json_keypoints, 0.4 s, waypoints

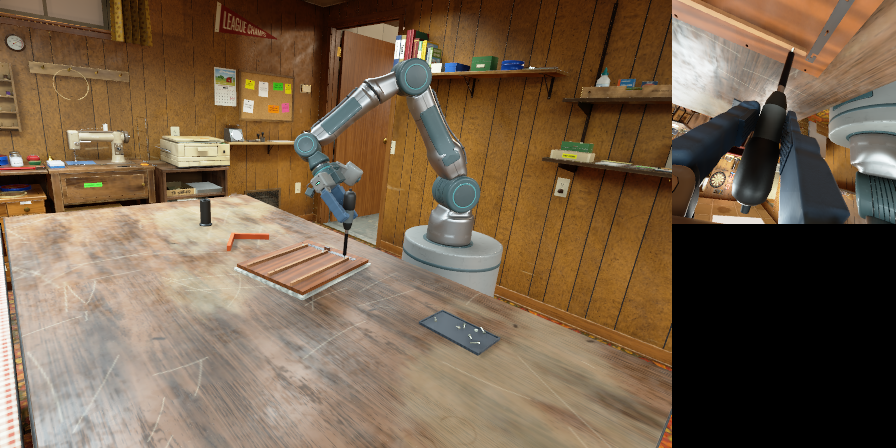R 432 -93 922, -19 66 -73, -96 -29 -2, 31. Base. Camera 1193 682 1213, -64 -71 -28, -75 66 7
{"arm": {"points": [454.2, -172.2, 1009.3, 455.8, -85.7, 922.4, 407.4, -100.5, 921.5]}, "base": [0.0, 0.0, 0.000]}

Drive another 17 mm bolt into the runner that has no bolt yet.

{"arm": {"points": [454.0, -172.3, 1007.3, 451.4, -87.1, 920.3, 411.8, -99.2, 919.6]}}
